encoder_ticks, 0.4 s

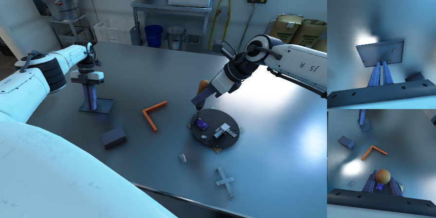R joints 94 -5 -105 51 -59 56 142, 559 160 923, 4 50 -87, 100 -9 0, 34. L joints 66 51 -72 18 -97 100 -8, 374 604 784, -38 -18 -91, 44 -90 0, 10. Torso joints 349. Base. Head 33 48. Camera 138 43 1317, 57 37 -74, 54 -84 0
3120,1996,852,2629,1379,2684,3666,34,2800,2630,1226,2258,944,3191,1953,10,349,0,0,2048,2420,2588

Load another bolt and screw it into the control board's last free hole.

3122,1996,852,2629,1380,2687,3667,0,2766,2754,1231,2543,948,3168,1944,10,350,0,0,2048,2419,2588
